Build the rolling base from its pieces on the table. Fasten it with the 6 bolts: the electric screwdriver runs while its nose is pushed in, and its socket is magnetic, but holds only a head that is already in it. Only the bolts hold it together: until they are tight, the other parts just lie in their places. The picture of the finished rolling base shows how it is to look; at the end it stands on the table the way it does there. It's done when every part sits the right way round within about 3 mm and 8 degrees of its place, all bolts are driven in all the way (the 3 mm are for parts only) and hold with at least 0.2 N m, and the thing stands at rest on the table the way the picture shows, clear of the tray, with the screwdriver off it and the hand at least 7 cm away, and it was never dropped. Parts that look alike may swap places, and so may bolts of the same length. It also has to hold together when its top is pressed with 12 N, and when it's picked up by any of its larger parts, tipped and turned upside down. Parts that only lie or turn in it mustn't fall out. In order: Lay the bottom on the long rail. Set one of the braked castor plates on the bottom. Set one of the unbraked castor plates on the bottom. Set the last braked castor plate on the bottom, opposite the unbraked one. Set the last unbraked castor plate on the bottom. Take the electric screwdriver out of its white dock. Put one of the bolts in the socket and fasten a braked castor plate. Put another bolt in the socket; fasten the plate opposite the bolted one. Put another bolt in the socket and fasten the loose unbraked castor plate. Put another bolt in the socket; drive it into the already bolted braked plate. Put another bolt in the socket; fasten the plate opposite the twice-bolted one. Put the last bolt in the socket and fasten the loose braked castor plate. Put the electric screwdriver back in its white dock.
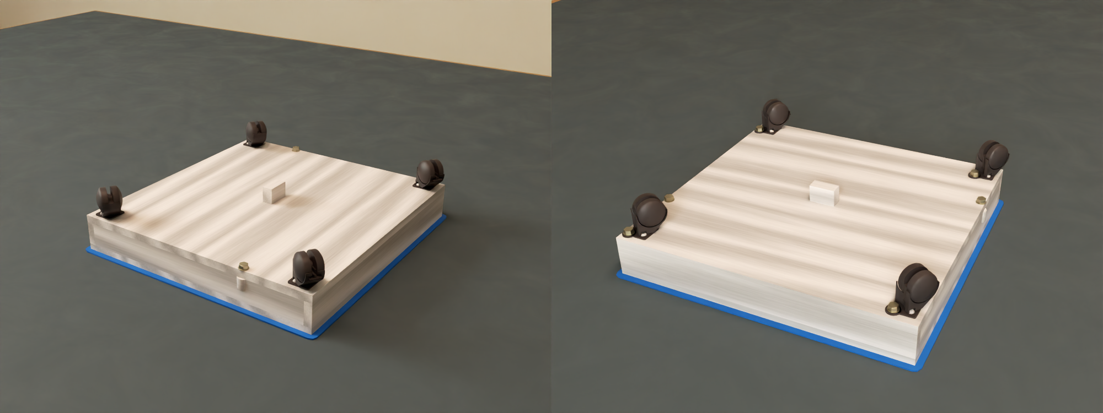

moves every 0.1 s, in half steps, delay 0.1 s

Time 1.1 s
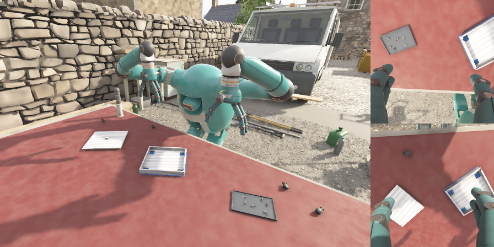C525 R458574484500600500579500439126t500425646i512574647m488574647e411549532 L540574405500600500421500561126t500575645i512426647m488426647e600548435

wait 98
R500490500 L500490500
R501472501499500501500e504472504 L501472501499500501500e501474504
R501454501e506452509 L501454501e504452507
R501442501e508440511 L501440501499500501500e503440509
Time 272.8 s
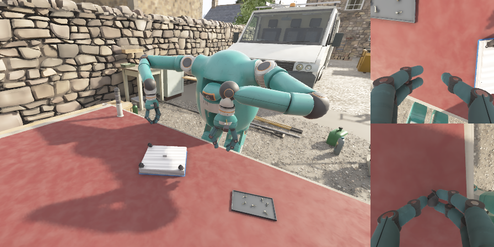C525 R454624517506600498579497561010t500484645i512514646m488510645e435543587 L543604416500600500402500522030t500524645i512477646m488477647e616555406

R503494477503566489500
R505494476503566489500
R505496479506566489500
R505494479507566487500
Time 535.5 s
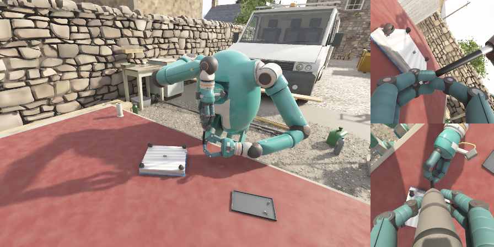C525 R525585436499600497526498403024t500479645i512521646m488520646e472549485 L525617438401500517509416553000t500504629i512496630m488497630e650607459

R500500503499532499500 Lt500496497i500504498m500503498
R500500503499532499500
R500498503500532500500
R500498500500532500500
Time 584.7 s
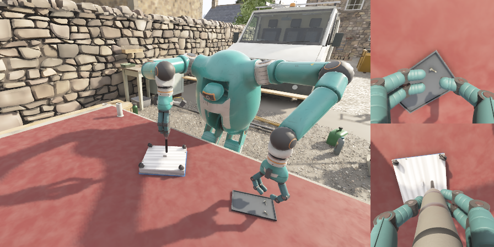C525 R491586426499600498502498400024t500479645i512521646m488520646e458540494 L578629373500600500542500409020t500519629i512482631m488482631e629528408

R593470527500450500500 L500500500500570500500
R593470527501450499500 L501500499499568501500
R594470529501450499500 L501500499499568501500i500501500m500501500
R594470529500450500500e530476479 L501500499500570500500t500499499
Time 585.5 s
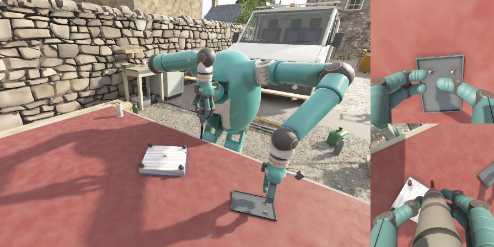C525 R523578436499600497559498419024t500479645i512521646m488520646e469533487 L578629372500600500449500414010t500514627i512486629m488486629e630530409

R504506501500498497500e500500500 L501500499500568500500i500498502m500498502
L501500499500568500500
L501498499499570501500
L503502500500570500500
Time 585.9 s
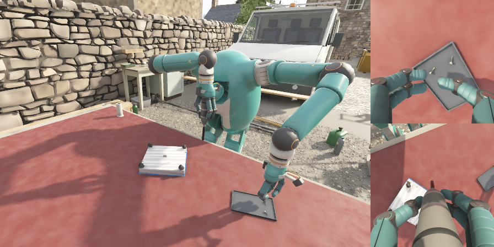C525 R524579436500600497560498420024t500479645i512521646m488520646e469533487 L578629372499600500413499450015t500517630i512484631m488484631e630530409

L501500499500568500500t500499500
L499498499500568500500
L501500499500568500500i500501500m500501500
L501500499499570501500
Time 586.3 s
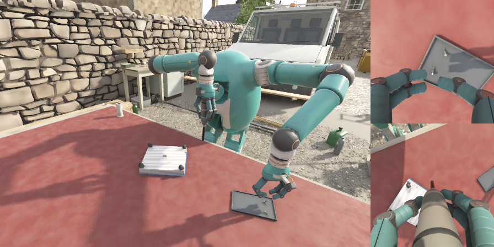C525 R524580436501600497559498420024t500479645i512521646m488520646e469533487 L579629372499600500400499506014t500516630i512485631m488485631e631531409

L501500499499570501500e500498500
L501500499500568500500
L499500499500568500500t500499500
L500500500500570500500
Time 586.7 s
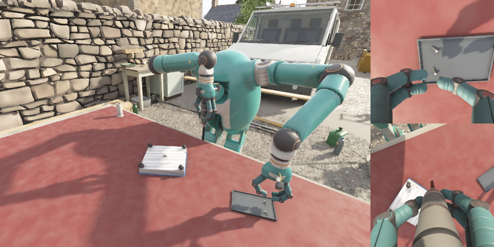C525 R524579436501600497559498420024t500479645i512521646m488520646e469533487 L579629371499600501413499549014t500516630i512485631m488485631e631531409

L501500499499570499500i500501500m500501500
L501500499500568500500
L501500499500568500500
L501500499500568500500e497498500
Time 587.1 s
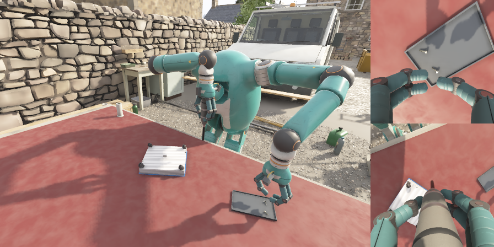C525 R524579436500600497559498420024t500479645i512521646m488520646e469533487 L579629371500600501454499589012t500515630i512486631m488486631e631532409

L501500499500570500500t500499500i500501500m500501500
L499498499500570500500t500498499i500502499m500502499
L501502501500568500500t500496498i500503499m500503499
L501500499500568500500t500499500i500501500m500501500
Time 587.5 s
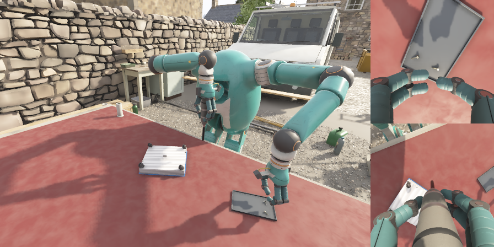C525 R524580436501600497559498420024t500479645i512521646m488520646e469533487 L579629371500600501504499600008t500513629i512488630m488488630e631532409

R500496500 L501500499500568500500
L500500497500568500500
L501502499500566500500m500499500
L501512499500548500500i500499500e494502497
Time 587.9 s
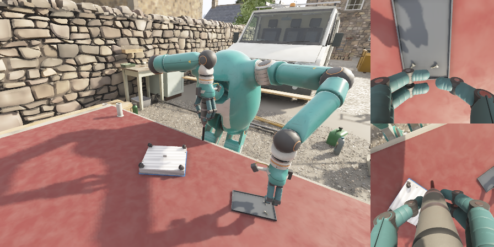C525 R524579436501600497559498420024t500479645i512521646m488520646e469533487 L579629370500600501546499589008t500514629i512488630m488488630e631534409

L500522500500524500500
L499518501500508500500
L500508500
hold
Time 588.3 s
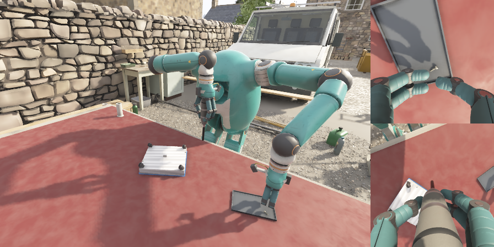C525 R524579436500600497559498420024t500479645i512521646m488520646e469533487 L579632370500600501556499583009t500514630i512487630m488487630e630535408

hold
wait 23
L500504500
L499512501
L499518501
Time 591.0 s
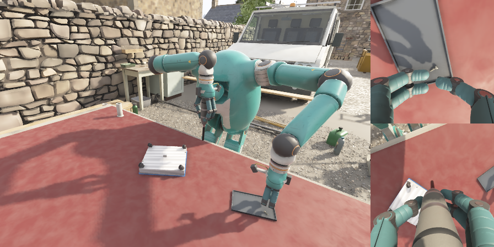C525 R524579436500600497559498420024t500479645i512521646m488520646e469533487 L579633370500600501556499583009t500514630i512487630m488487630e630535408

L499518501
L499516501
L500516500
L500512500
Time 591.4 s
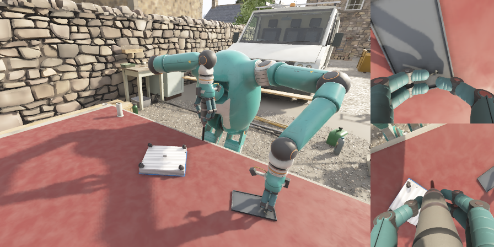C525 R524579436500600497559498420024t500479645i512521646m488520646e469533487 L579637371500600501556499583009t500514630i512487630m488487630e629537407

L500508500
hold
L500502500
Lt500495500i500505500m500504500
hold
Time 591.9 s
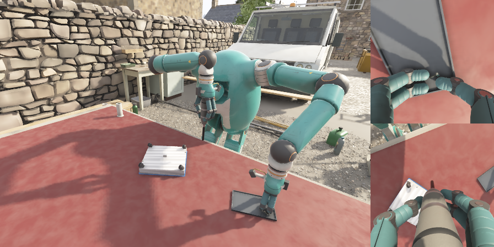C525 R524579436500600497559498420024t500479645i512521646m488520646e469533487 L579638371500600501556499583009t500514629i512487630m488487630e628538407

Lm500504500
Lt500496500i500504500m500504500
Li500504501m500504501
Lt500497501i500504501m500504501
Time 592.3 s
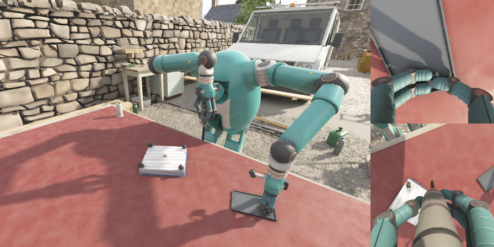C525 R524579436501600497559498420024t500479645i512521646m488520646e469533487 L579638371500600501556499583000t500507629i512493630m488493630e628538407

Lt500499499i500501499m500501499
Lt500494496i500505497m500505497
Lt500490493i500508495m500508495
hold
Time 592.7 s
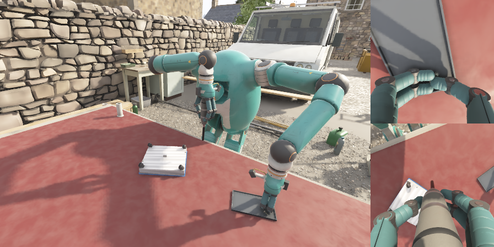C525 R524580436501600497559498420024t500479645i512521646m488520646e469533487 L579639371500600501556499583000t500505628i512496629m488495629e628538407

L500496500t500494496i500505498m500504498
L500490500t500497498i500504499m500501500
L500478500
L501472501
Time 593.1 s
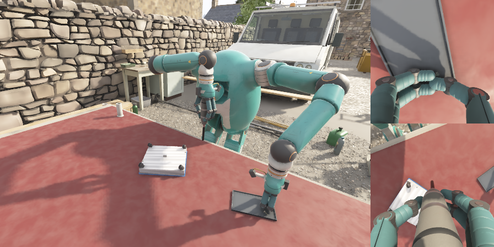C525 R524579436500600497559498420024t500479645i512521646m488520646e469533487 L579637371500600501556499583000t500505628i512496630m488497629e629537408

L501474501t500496497i500504498m500503499
L500482500t500495497
L499490499i500505498
Lm500503498
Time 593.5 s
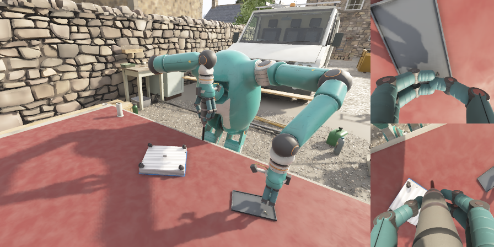C525 R524579436500600497559498420024t500479645i512521646m488520646e469533487 L579632371500600501556499583000t500505629i512496630m488497629e630535408

hold
hold
Lt500494496
Li500505497m500504498
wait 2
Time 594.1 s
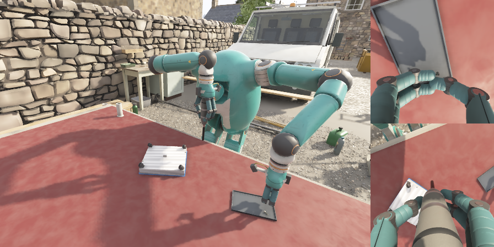C525 R524579436500600497559498420024t500479645i512521646m488520646e469533487 L579632371500600501556499583000t500505629i512496630m488498629e630535408

Li500506497
Lt500493496
hold
Lt500494496i500505497
Lt500495497i500504498m500503499
hold
